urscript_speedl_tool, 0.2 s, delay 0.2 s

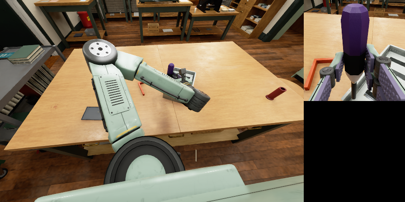R 105 383 454, -27 30 92, 96 0 28, 30. Base. Head -8 54. Camera 1341, 0 81 59, 100 0 0

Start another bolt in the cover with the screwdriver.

speedl(in_tool([-0.039, -0.001, 0.010, 0.00, 0.00, 0.00]), a=5)
rq_move(255)
set_base([0.000, 0.000, 0.00])
set_head([0.00, 0.00])
